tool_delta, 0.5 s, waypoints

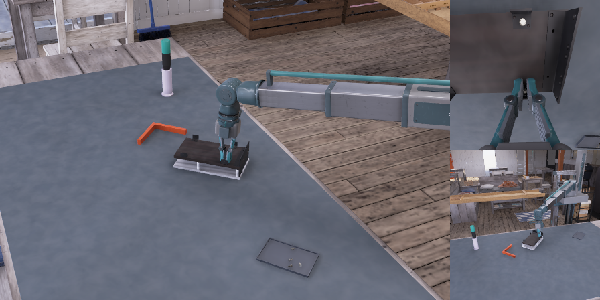R 25 1034 1589, -3 100 -6, 96 1 -28, 6. Base. Camera 1097, 1 54 84, 100 -2 0

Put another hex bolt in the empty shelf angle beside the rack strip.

R499500501500500500508 B500500500
